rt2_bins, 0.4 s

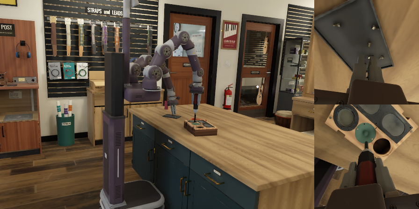R 415 -194 223, 0 0 -100, 61 -79 0, 31. L 505 277 35, 5 -28 -96, 100 2 4, 8. Base. Camera -626 -1690 554, 43 88 -19, 90 -43 3

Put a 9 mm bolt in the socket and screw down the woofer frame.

0 128 128 126 128 128 128 255 130 136 125 116 136 149 230 128 128 128
